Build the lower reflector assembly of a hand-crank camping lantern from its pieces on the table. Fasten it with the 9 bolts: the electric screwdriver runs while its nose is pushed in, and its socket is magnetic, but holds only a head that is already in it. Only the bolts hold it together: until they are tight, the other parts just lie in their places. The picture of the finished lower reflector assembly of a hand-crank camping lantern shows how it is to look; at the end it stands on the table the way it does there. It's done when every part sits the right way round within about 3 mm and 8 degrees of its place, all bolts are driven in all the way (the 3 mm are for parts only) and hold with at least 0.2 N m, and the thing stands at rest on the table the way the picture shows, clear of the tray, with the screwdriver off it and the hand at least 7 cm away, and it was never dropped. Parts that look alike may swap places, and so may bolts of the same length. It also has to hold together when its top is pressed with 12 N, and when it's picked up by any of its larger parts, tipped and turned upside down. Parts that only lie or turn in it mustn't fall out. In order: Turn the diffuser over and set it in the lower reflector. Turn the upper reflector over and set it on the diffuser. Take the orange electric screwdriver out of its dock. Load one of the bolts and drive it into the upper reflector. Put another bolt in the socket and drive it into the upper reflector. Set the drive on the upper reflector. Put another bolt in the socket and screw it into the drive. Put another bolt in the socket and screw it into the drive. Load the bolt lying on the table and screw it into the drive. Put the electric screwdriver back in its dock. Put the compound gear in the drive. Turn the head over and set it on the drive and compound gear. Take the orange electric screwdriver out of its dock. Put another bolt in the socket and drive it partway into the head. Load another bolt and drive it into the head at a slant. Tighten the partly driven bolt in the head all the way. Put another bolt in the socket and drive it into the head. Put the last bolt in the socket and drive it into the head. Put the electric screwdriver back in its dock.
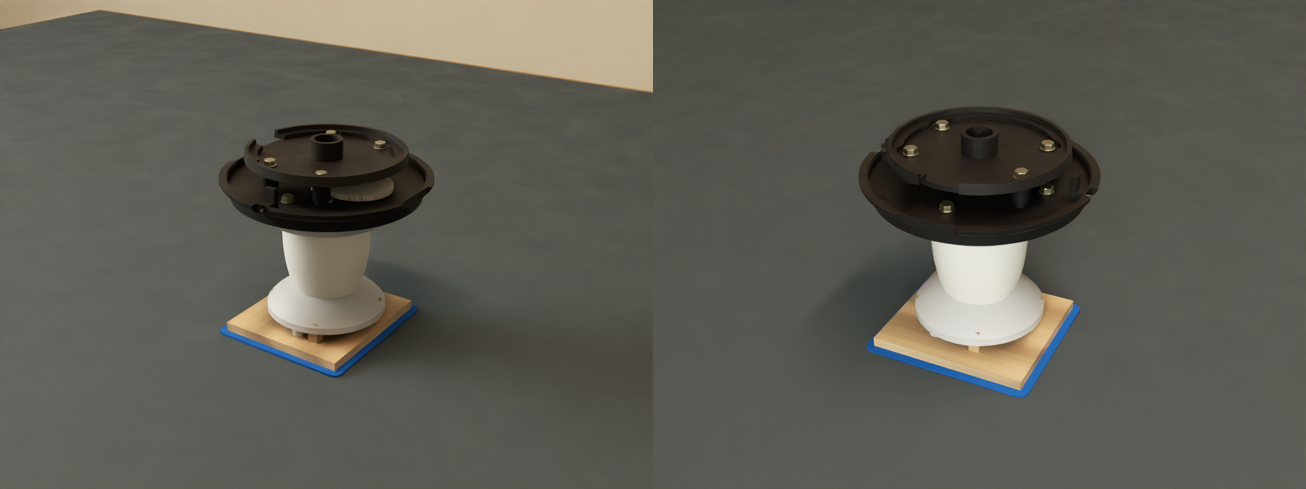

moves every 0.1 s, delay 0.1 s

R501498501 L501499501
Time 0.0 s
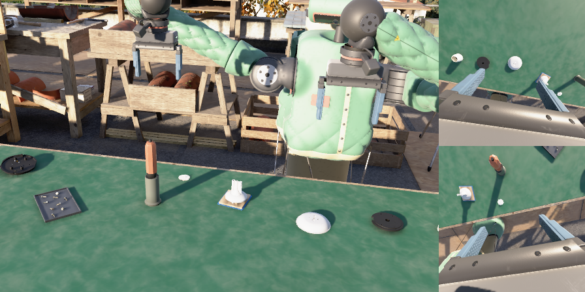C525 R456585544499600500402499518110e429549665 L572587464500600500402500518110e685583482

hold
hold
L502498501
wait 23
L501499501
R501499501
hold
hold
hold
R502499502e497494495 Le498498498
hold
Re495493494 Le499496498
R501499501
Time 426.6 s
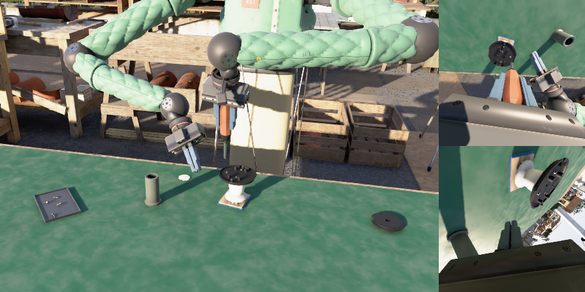C525 R487642509536559428586449500002e375592633 L504607504503597525404496528029e626546520

R501493501487491510500 L490490504492485498500
R501493502487492509500 L490490505492484498500
R500493502487493509500 L490490505493484498500
R500493501487493510500 L490491505493485499500
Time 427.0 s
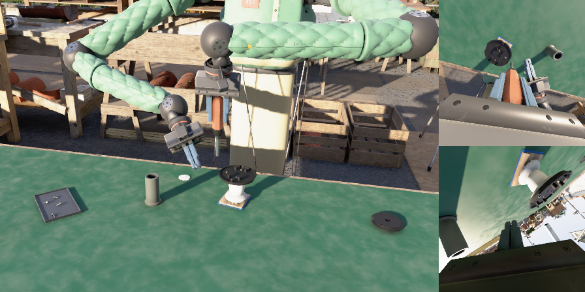C525 R487639510538550422591463520002e374592636 L500604506501599513400501504029e623543519

R501493501487493510500 L490492505493485500500e489493498
R502493502486493510500 L490493505493485500500
R502493502486494510500 L490493505494487500500
R501494501488495510500 L489496505495490500500
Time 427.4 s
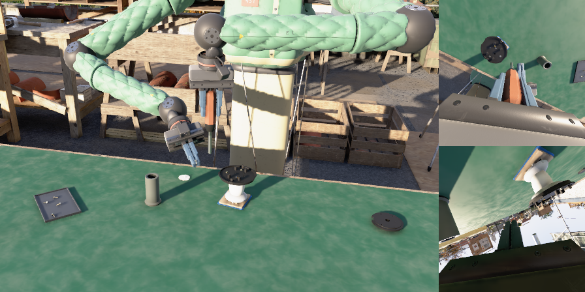C525 R487637510539540417592484536002e374593640 L495601507500600503402501482029e620539519

R500494501490496508500 L489498504497493500500
R500495501492497506500 L492500503
R501496501495498504500 L496500502499499500500
hold
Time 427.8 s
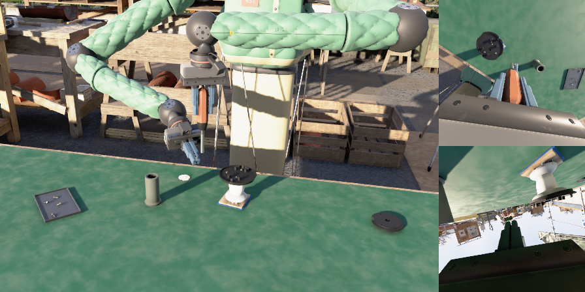C525 R487635510540533414591499542002e374595642 L490601508500600499404500473029e616540518

hold
hold
hold
L500498501
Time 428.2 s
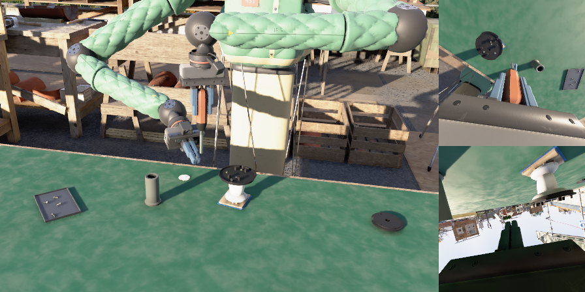C525 R488635510540533414591500542002e374595642 L490601508500600499404500473029e616540518

hold
hold
R501499501
hold
hold
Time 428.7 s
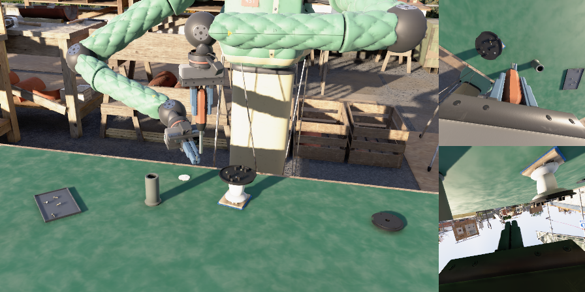C525 R487635510540533414591500542002e374595642 L490602508500600499404500474029e616540518

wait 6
L501498501
hold
L499499501
L498500502
L497500502
L498499502
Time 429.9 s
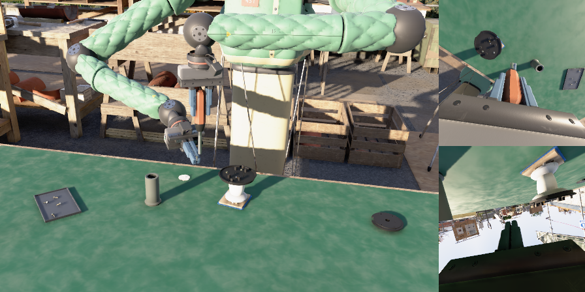C525 R487635510540533414591500542002e374595642 L489602509500600499404500474029e615540518

L498499503
L499500503
R501498501 L500501502
L501501501
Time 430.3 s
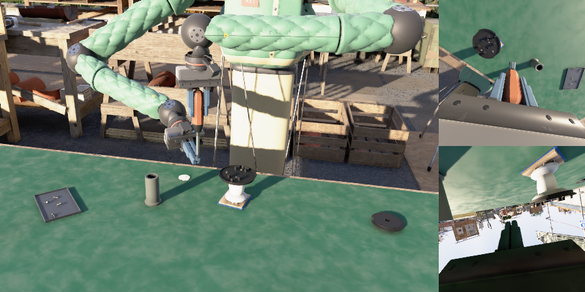C525 R487635510540533414591500542002e374595642 L488603509500600499404500474029e614541518

L501501501
L501502501
L501502501
L501497501
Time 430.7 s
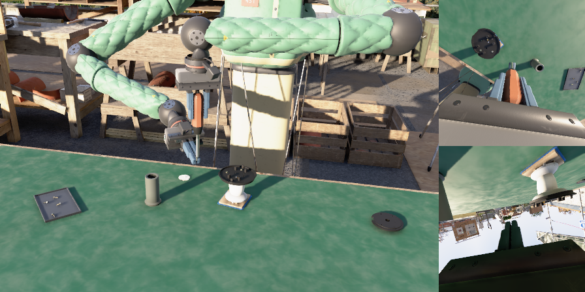C525 R487635511540533414591500542002e374594642 L487605509500600499404500474029e613542518

hold
hold
hold
R501498501
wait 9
L502499500
L501499500
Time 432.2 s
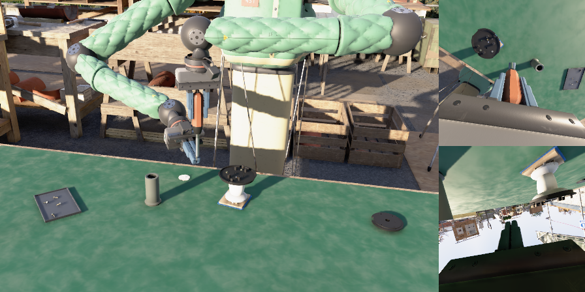C525 R487635511540533414591500542002e374594642 L487604509500600499404500474029e614542518

L500499502
L498499502
L498499501
L500499500
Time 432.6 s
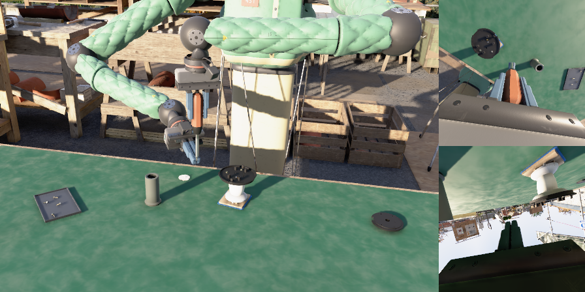C525 R487635511540533414591500542002e374594642 L487605509500600498404500474029e612542518

L502498500
L503498500
L503499501
L502499502
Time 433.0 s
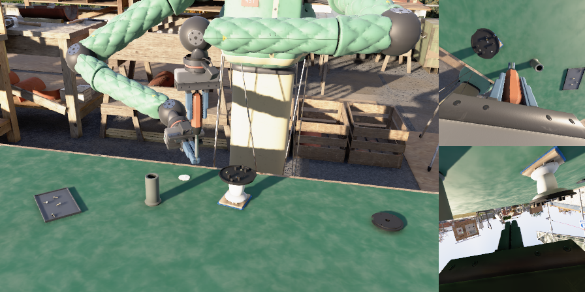C525 R487635510540533414591500542002e374594642 L487605509500600499404500474029e613542518

hold
L500499502500505500500
L500499501500513500500
L501499500500517500500
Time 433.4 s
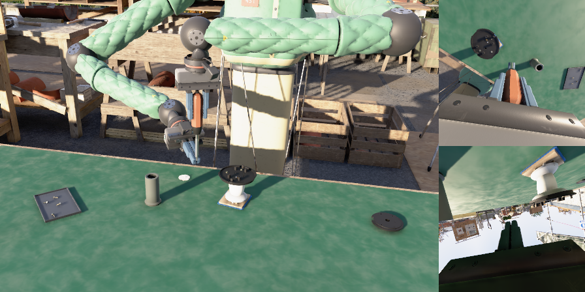C525 R487635511540533414591500542002e374594642 L487605509500600498402500479029e613542518

L502499500500518500500
L502499501500519500500
L502498502500519500500e495498499
L501498502500519500500
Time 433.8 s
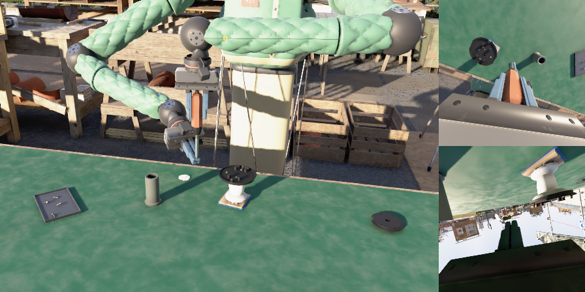C525 R487635510540533414591500542002e374595642 L487605509499600499400500507029e613541518

L500499502500519499500
L500498502500519499500
L500499501500519500500
L501499500501519500500
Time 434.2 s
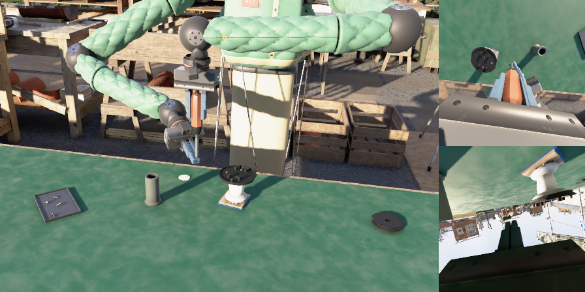C525 R487635511540533414591500542002e374595642 L486605509500600498407500536029e613540518

L502498500501518500500e496499500
L502497501500518500500
L501497502500518500500
L501498502500519500500
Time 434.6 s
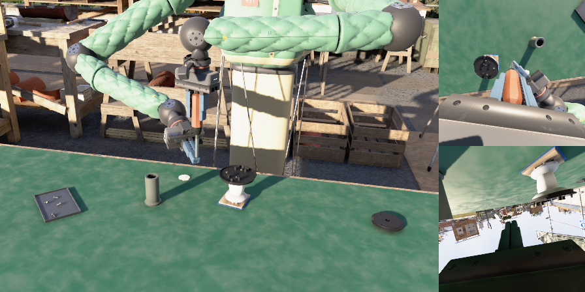C525 R487635510540533414591500542001e374594642 L486605509499600499420500561029e613539518

L501498501500519500500
L501498501500514500500
hold
hold
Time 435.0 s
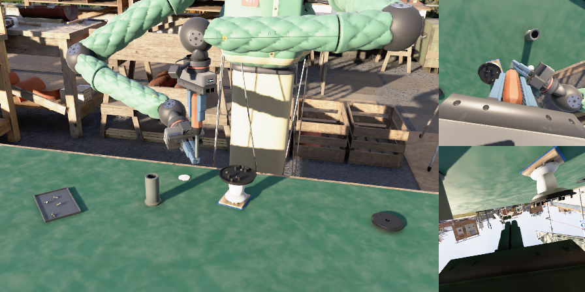C525 R487635510540533414591500542002e374594642 L485605509499600499437500578029e613539518

hold
hold
hold
hold
hold
L501497501
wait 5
R501499501500500500514
R501499501500500500510
hold
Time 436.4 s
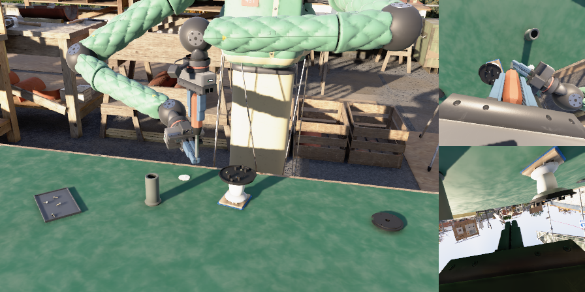C525 R487635511540533414591500542010e374594642 L485605510499600499437500577029e613539518

hold
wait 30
R501499501
R500500503 L501495501
R499500506 L502493501
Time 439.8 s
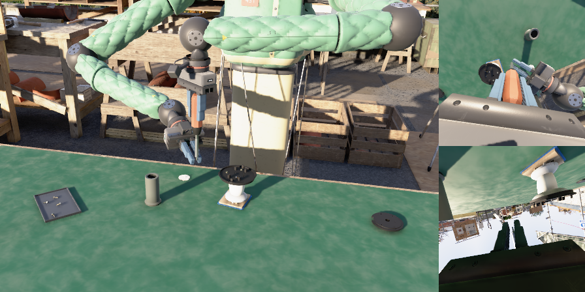C525 R487635511540533414591500542012e374595642 L485604509499600499437500577029e613538518

R496500510502500501500 L505491500e499496499
R493500512504500502500 L510491499
R491498510508501503500 L519493495
R489495507511501503500 L529497492
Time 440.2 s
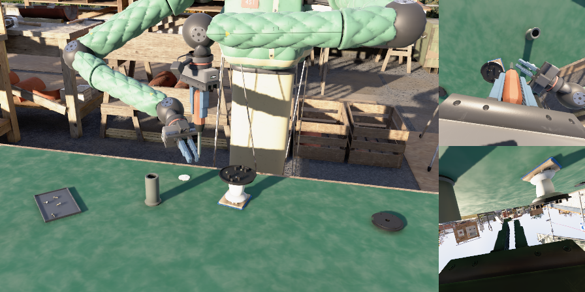C525 R484636515538539416591499541012e370589642 L490602508499600499437500577029e617536518

R489493505515501504500 L538504490
R489492504517502504500 L542509491e532505506
R488491503517504503500 L539511491
R487490503518505501500 L534512493
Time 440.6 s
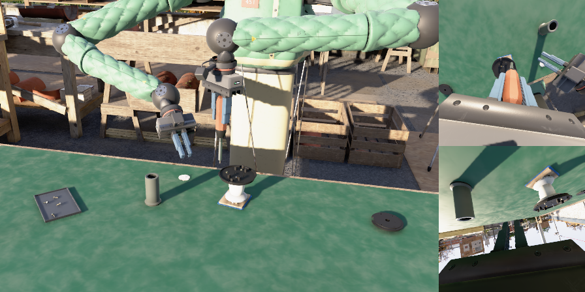C525 R478633516533559427593494537012e365573635 L506606503499600499437500577029e633538521

R487491503517506500500 L522512496
R487490503516507500500 L512510496
R488490504516508499500 L505508498
R489489504516509498500 L502505499
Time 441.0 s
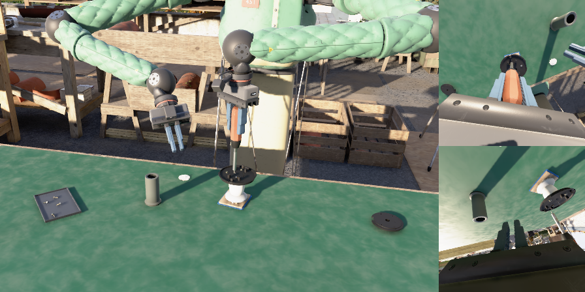C525 R472629518527575440596485525012e363563631 L512611501499600500437500577029e638540522

R490490504515510498500 L501502500
R490490503513511498500
R491491503512512498500
R491491503512513498500
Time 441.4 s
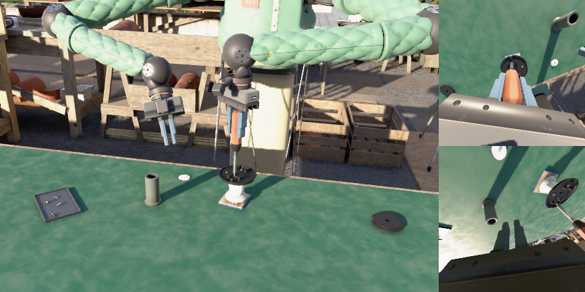C525 R468626519522585452597478505012e362558628 L512613501499600499437500577029e638541522

R491490503512513497500
R491491504511514497500
R491491503510514497500
R492491502509515497500
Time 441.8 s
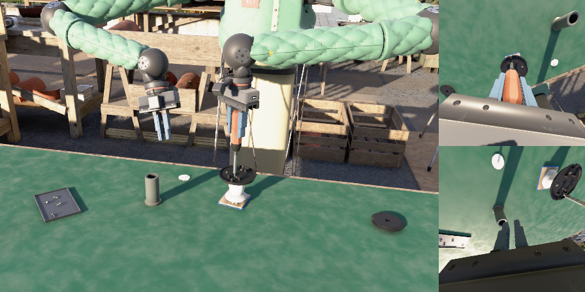C525 R463623520518591463595474481012e362556627 L512613501499600499437500577029e638541522

R493491502509516498500e504496491
R493492503509515498500
R493492502508515498500
R493494502507516498500
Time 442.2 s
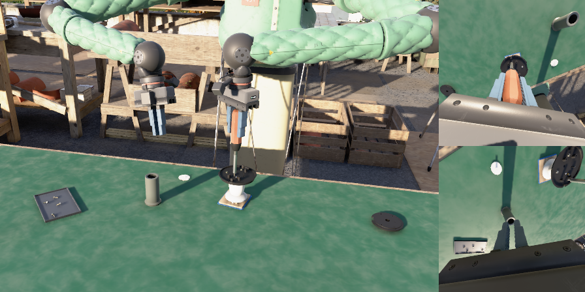C525 R459620520514595472586474456012e363554625 L512613501499600499437500577029e638540522

R493492502506517498500
R494492503506516498500
R495492503506517498500
R495492502506517499500
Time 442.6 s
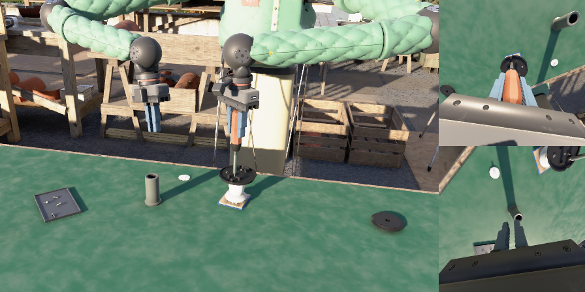C525 R456617521511597477571477433012e363554625 L512613501499600499437500577029e638540522

R495493502506517499500
R495493502505517499500
R495493502505517499500
R495493502504517499500e502499494
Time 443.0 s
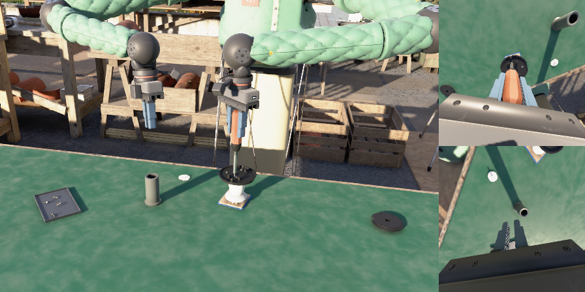C525 R453615521508598483550482415012e363553624 L512613501499600499437500577029e638540522

R495493502504517499500
R495493502504517499500
R495493502504517499500
R496493502503517499500
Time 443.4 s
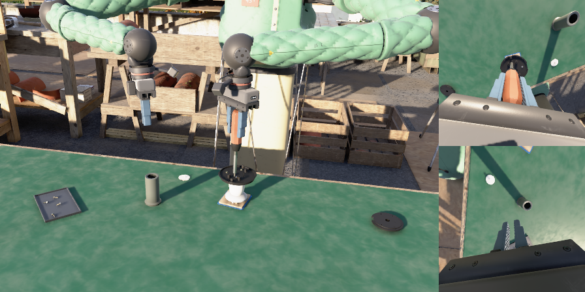C525 R450613522506599488526486404012e363552624 L512612501499600499437500577029e638540522

R496493502503518499500
R496493502503518499500
R496493502503518500500
R496494501503517500500
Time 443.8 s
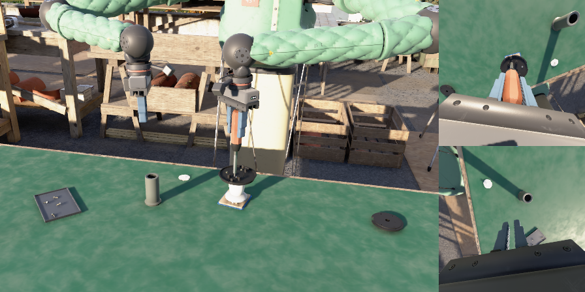C525 R447610523504599491499491400012e363552624 L512612501499600499437500577029e638540522

R496494501502517500500
R495494501502518500500e502499495
R496493501502518499500
R496493501502518499500
